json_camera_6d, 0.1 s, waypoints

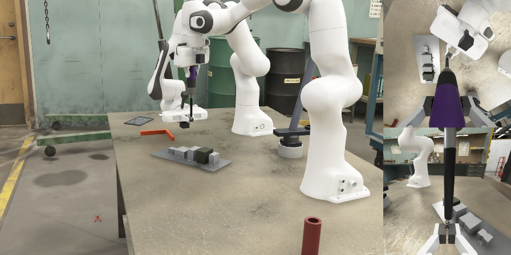R -6 -35 1798, 40 26 -88, -92 9 -39, 3. L 1 -221 1731, -1 96 27, 58 -21 79, 37. Camera 1346, 1 -96 -27
{"right": {"position": [-0.006, -0.035, 1.798], "rotation": [0.016, -0.962, -0.273, -0.917, 0.095, -0.387], "gripper": 0.003}, "left": {"position": [0.001, -0.221, 1.731], "rotation": [-0.815, -0.161, 0.556, 0.579, -0.213, 0.787], "gripper": 0.037}}

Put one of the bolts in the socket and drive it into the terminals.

{"right": {"position": [-0.005, -0.035, 1.798], "rotation": [0.025, -0.961, -0.275, -0.917, 0.087, -0.390], "gripper": 0.006}, "left": {"position": [0.003, -0.234, 1.731], "rotation": [-0.815, -0.174, 0.553, 0.580, -0.212, 0.787], "gripper": 0.000}}
